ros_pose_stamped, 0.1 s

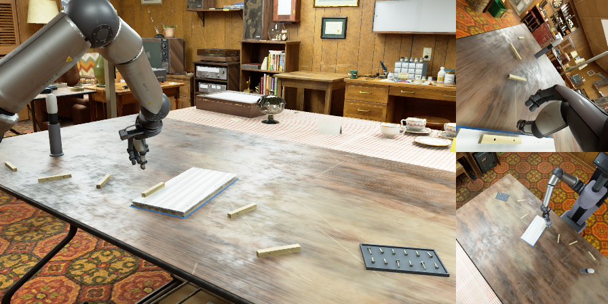R 496 -100 94, 11 6 -99, 28 96 9, 27, tips 12 20 105, 20 59 106, 6 58 105, -9 34 55. Base. Camera -221 -957 438, 76 59 -27, 62 -79 1
pose: {position: {x: 0.4957, y: -0.1003, z: 0.0936}, orientation: {x: 0.144, y: 0.988, z: 0.036, w: 0.051}}
gripper: {position: 0.0266}
thumb: {thumb_x: 0.0124, thumb_y: 0.0195, thumb_z: 0.1047}
index: {index_x: 0.0201, index_y: 0.0589, index_z: 0.1057}
middle: {middle_x: 0.0056, middle_y: 0.0584, middle_z: 0.1054}
ring: {ring_x: -0.0086, ring_y: 0.0338, ring_z: 0.0554}
base: {forward: 0.0000, left: 0.0000, turn_left: 0.000}

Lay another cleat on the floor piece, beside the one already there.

pose: {position: {x: 0.4945, y: -0.0933, z: 0.0980}, orientation: {x: 0.250, y: 0.964, z: 0.044, w: 0.078}}
gripper: {position: 0.0268}
thumb: {thumb_x: 0.0123, thumb_y: 0.0198, thumb_z: 0.1046}
index: {index_x: 0.0200, index_y: 0.0597, index_z: 0.1057}
middle: {middle_x: 0.0048, middle_y: 0.0583, middle_z: 0.1054}
ring: {ring_x: -0.0086, ring_y: 0.0338, ring_z: 0.0555}
